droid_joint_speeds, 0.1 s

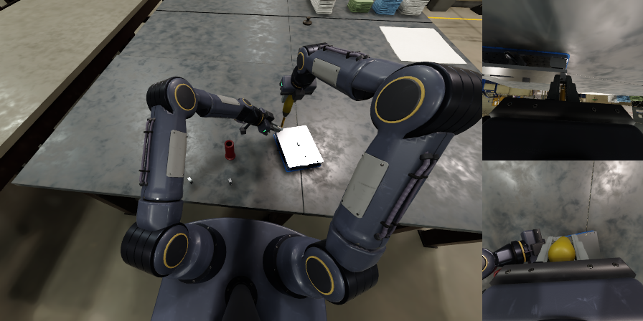R joints -21 38 -11 76 -17 49 9, 625 -121 212, 38 7 -92, 16 -99 -1, 34. L joints -8 65 8 74 41 28 80, 608 -102 54, 22 -73 -64, 96 28 0, 10. Torso joints 454. Base. Camera 40 7 691, 51 5 -86, 11 -99 0

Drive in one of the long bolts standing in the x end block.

[0.00, -0.01, 0.00, 0.02, 0.00, -0.01, 0.01, 1.00, 0.00, 0.00, 0.00, 0.00, 0.00, 0.00, 0.00, 1.00, 0.000, 0.000, 0.000, 0.00]
